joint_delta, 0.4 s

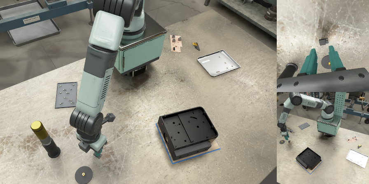R joints 39 57 -11 93 18 32 7, 359 -407 71, 0 0 -100, 93 38 0, 32. Camera 662 -489 829, -46 40 -80, 57 82 8

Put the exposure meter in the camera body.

R498523500490501488502500
